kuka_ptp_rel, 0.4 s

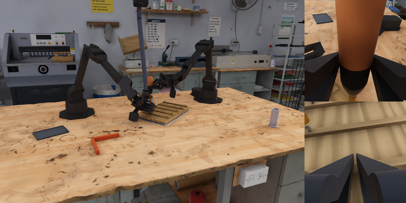R joints 42 25 106 63 57 -119, 285 -64 803, -39 66 -65, 86 51 0, 3. L joints 62 13 113 107 39 54, 201 -44 929, -17 -94 -31, -98 18 0, 30. Camera 1417 -471 1230, -90 33 -29, 34 94 1

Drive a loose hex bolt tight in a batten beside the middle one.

L: PTP_REL {A1 -0.20, A2 0.41, A3 -0.10, A4 -0.32, A5 0.80, A6 -0.42}
L: GRIP(19.8)
